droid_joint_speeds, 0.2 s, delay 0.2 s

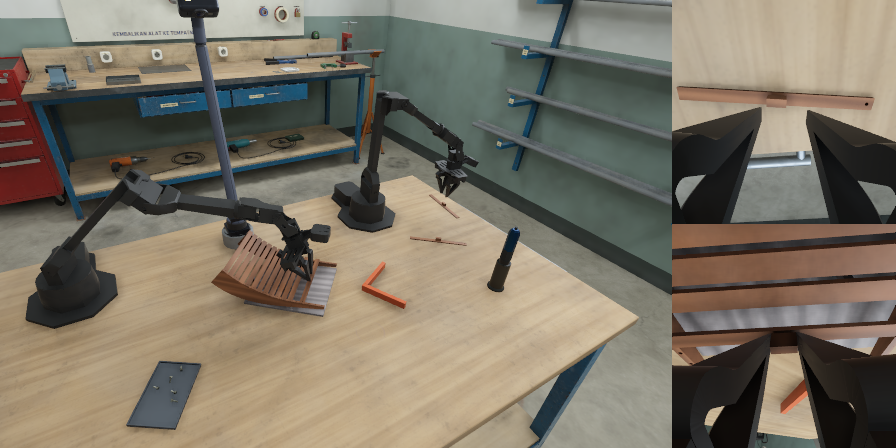R joints 69 45 56 -10 55 23, 315 106 50, 27 32 -91, -76 65 0, 17. L joints -79 3 120 0 57 3, 123 791 59, 0 1 -100, -99 14 0, 32. Camera 1048 -253 751, -72 43 -54, 49 87 4

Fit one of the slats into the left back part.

[0.00, 0.00, 0.01, 0.00, -0.01, 0.00, 0.52, 0.00, 0.00, 0.00, 0.00, 0.00, 0.00, 0.52]
